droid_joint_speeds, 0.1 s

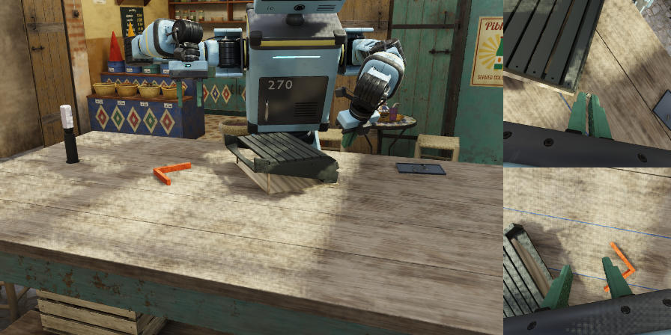R joints 126 72 -83 115 88 -91 43, 486 -372 254, 26 0 -97, 0 -100 0, 44. L joints 121 5 -114 40 133 -101 -126, 561 92 140, -53 -11 -84, -35 93 10, 6. Torso joints 393. Base. Camera 1839 -277 498, -95 6 -32, 7 100 -1

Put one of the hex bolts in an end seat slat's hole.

[-0.01, -0.02, -0.01, -0.03, -0.01, 0.00, -0.01, 0.60, -0.02, -0.03, 0.00, -0.09, 0.00, -0.03, -0.04, 1.00, 0.000, 0.021, -0.123, -0.19]
